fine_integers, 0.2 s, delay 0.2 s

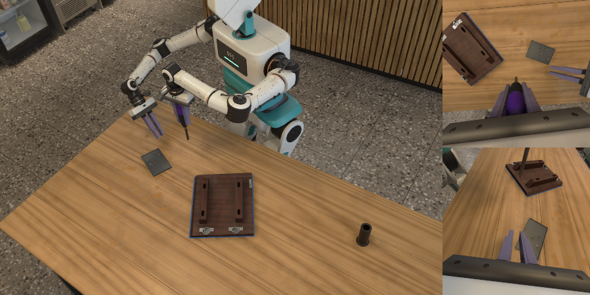R 501 -141 96, -6 62 -78, 96 26 12, 17. L 437 25 264, -1 -1 -100, 38 -93 0, 31. Base. Camera 974 1223 1479, -34 -59 -74, -80 59 -10
50094,-14116,9561,-15442,-21023,-6744,1671,43749,2504,26361,30779,6062,-128,3137,0,0,0

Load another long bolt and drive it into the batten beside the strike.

57819,-13018,7151,-16159,-25504,-2086,1171,47321,11267,24556,30806,6078,-112,2359,5,2,3
